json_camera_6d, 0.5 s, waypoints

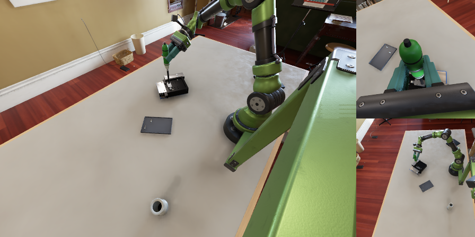R -57 -308 632, -69 70 19, -53 -67 52, 31. Camera 537, 0 -59 -81
{"arm": {"position": [-0.057, -0.308, 0.632], "rotation": [-0.489, -0.264, -0.831, -0.530, -0.667, 0.524], "gripper": 0.031}}

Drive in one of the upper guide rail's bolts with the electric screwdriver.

{"arm": {"position": [-0.052, -0.306, 0.630], "rotation": [-0.469, -0.257, -0.845, -0.530, -0.683, 0.502], "gripper": 0.000}}
